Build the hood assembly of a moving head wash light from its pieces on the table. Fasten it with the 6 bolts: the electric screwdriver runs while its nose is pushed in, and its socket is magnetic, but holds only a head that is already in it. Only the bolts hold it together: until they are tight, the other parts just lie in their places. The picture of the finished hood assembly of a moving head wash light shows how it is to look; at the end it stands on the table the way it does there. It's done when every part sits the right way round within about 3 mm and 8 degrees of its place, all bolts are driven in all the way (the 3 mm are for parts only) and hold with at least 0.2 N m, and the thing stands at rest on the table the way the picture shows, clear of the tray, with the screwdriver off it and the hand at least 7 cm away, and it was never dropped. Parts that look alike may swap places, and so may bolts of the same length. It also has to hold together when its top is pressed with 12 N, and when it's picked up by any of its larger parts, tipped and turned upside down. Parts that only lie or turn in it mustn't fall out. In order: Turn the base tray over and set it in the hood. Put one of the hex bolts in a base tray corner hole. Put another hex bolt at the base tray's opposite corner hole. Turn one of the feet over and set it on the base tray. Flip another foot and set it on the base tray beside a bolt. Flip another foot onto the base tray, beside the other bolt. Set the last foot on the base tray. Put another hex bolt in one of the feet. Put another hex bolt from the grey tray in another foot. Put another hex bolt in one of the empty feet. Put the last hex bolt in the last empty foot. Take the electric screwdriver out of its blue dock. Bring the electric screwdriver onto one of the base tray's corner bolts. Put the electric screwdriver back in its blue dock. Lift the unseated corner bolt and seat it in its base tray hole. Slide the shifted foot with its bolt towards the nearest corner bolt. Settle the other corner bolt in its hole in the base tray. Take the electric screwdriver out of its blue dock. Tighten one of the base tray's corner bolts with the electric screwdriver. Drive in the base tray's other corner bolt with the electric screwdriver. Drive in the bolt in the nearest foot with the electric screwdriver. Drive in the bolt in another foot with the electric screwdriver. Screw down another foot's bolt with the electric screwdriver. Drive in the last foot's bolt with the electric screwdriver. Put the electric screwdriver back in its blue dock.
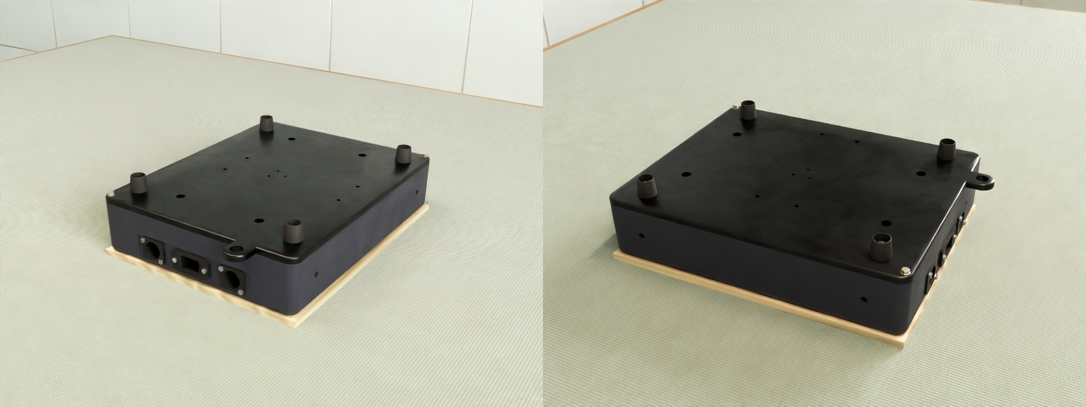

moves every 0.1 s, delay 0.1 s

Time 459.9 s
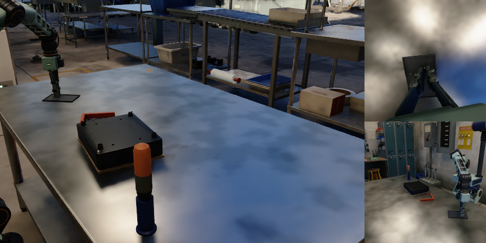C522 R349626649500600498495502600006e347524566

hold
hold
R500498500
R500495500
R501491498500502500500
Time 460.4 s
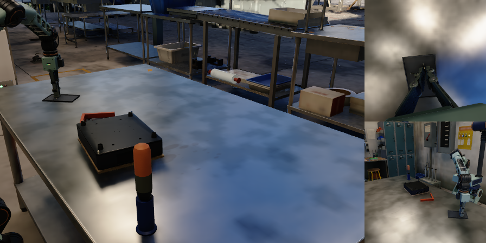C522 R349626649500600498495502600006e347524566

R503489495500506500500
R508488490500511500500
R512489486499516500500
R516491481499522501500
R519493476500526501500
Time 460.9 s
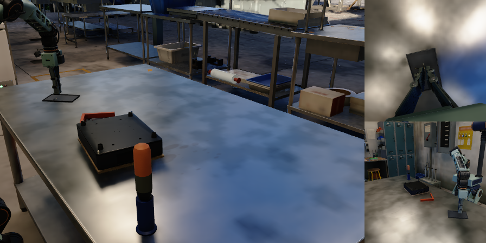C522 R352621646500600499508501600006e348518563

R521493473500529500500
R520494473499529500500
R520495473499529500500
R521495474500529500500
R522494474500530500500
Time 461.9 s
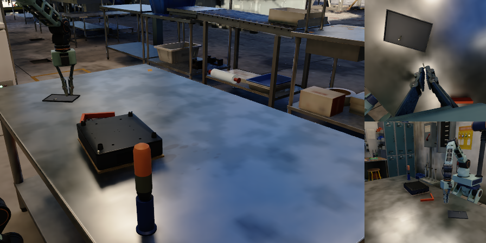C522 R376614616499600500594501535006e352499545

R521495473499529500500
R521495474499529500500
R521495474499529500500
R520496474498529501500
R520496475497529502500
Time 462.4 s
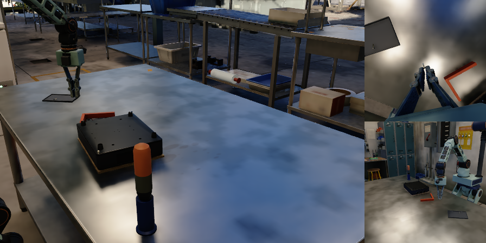C522 R387611602499600500598501480006e351494538

R521496475496529502500
R520496474495528503500
R521497474494528505500
R522497474493528506500
R520498475494528507500e518512495
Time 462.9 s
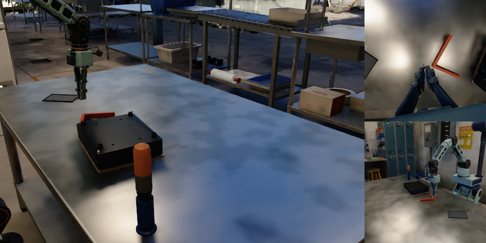C522 R398609588492600494573502431006e354495535

R519498475494528508500
R519498474495527509500
R519499475496528509500
R519499475497527509500
R519498476498528510500
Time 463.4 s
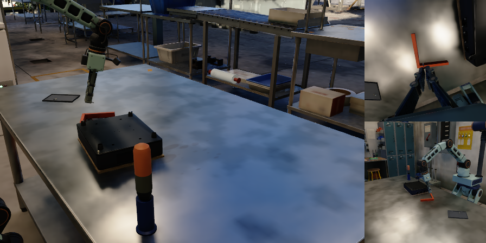C522 R409607574474596493527501404006e365502532

R520497476500528510500
R520496476501528509500
R520496477501527509500
R519496478502527510500
R519496477504528510500
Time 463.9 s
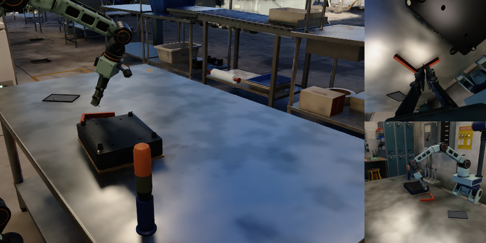C522 R420606561457590511475500403006e375510522

R520497476505528509500
R521498475506528508500
R520499477506527507500
R520498476507528507500
R520497476508528506500
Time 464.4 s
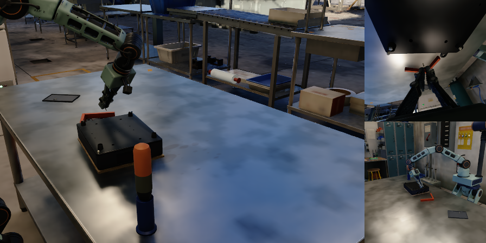C522 R430604548457580542429499429006e382514506

R520497477509527505500
R520497477509527504500
R521497475509528503500
R521497474509528502500
R521497475509527501500
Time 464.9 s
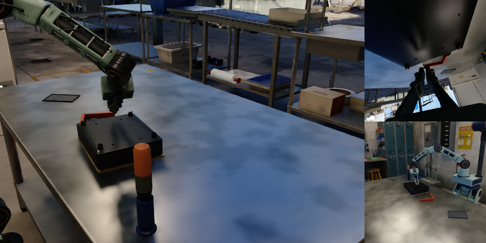C522 R440603537477568570405499469006e381511489

R522498474510527500500
R523497473511526499500
R524497471512522499500
R527497468513518498500
R529497465514513497500
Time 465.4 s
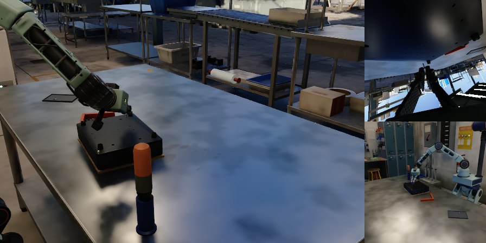C522 R454601521519550584403499523006e377509474

R530497462514509495500
R530499463514506495500
R528502466514504495500
R522504474511502496500
R517506481508501496500
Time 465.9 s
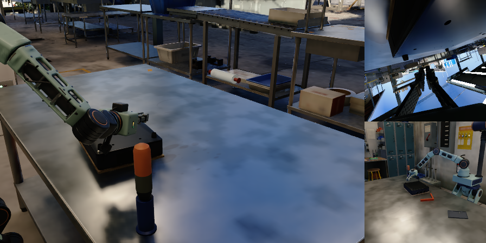C522 R470600502535526590407497537006e381528458

R510506490
R505506495502501499500
R501503499
R500502500
hold
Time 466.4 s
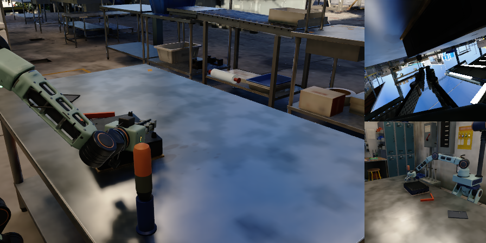C522 R475603496536517592407497537006e383541454

hold
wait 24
R501500500
R502502500501500500500
R503504500
R503505499
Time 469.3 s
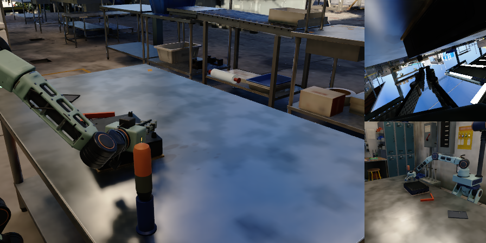C522 R475604496536517592407497537006e383542454

R502505499
R501505500
R500505501
R500504500
R501503500
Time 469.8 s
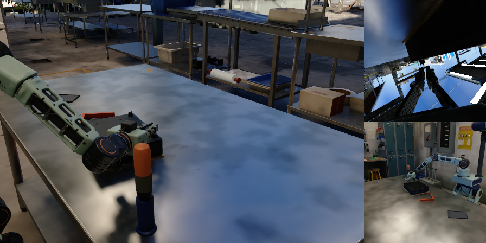C522 R476607496536516592407497537006e384545455

R501503500
R500503500
R500502500
R500501500
R500501500
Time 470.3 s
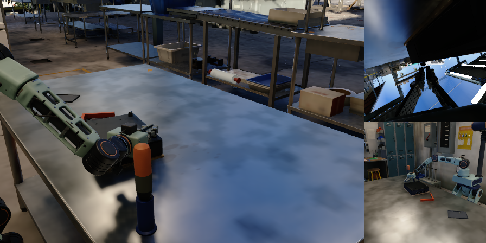C522 R476608496536516592407497537006e384546454

R500502500
hold
hold
hold
hold
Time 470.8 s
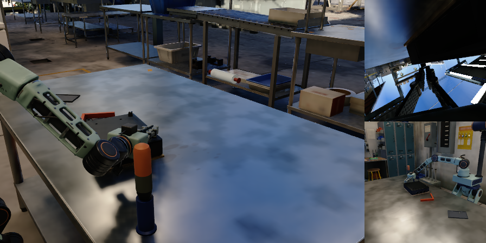C522 R476609496536516592407497537006e384547455

hold
hold
hold
hold
hold
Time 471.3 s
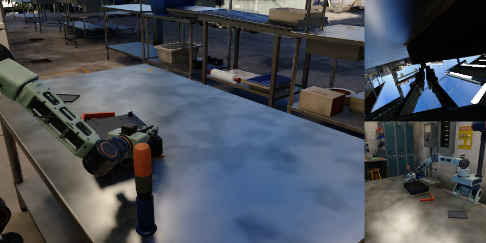C522 R476609496536516592407497537006e384547455

R500500499
hold
hold
R500500500500500500505
hold
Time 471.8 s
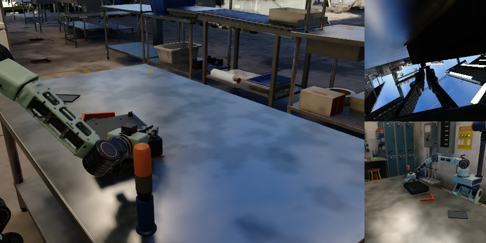C522 R476608496536516592407497537006e384547454

R500500500500500500515
hold
R500500500500500500492
hold
hold
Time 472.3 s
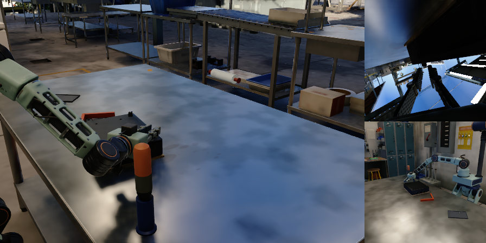C522 R476608496536516592407497537019e384547454

hold
R500500500500500500504
hold
hold
R500500500500500500503
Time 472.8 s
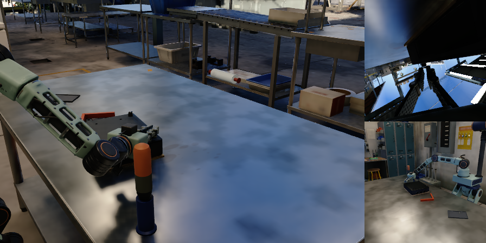C522 R476609496536516592407497537009e384547454

hold
R500499500
R500497500
R499495499
R499493497500500500516
